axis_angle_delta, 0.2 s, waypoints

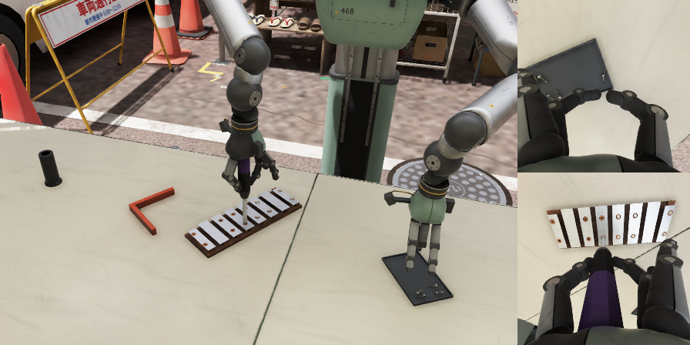R 599 -208 146, -1 -1 -100, -83 55 1, 21, tips 0 -22 144, 23 87 142, 0 18 145, -23 78 145. L 587 201 51, 0 -6 -100, -99 -12 0, 6, tips 0 12 129, 23 -100 131, 0 -11 131, -23 -102 129. Base. Camera 1503 81 808, -80 -23 -56, -28 96 1

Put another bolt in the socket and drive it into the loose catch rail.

right position: -0.2 -0.1 -0.5; rotation: -0.18 0.97 -0.17 0.4; gripper: 0.6; thumb: 0.0 2.3 -0.9; index: 0.0 0.2 -0.2; middle: 0.0 -3.5 -2.0; ring: 0.0 0.0 0.0
left position: 0.1 0.0 0.0; rotation: 0.92 -0.38 -0.05 0.1; gripper: 0.6; thumb: 0.0 0.0 0.0; index: 0.0 -0.2 -0.2; middle: 0.0 0.0 0.0; ring: 0.0 -0.1 -0.1
base: 0.0 0.0 0.0
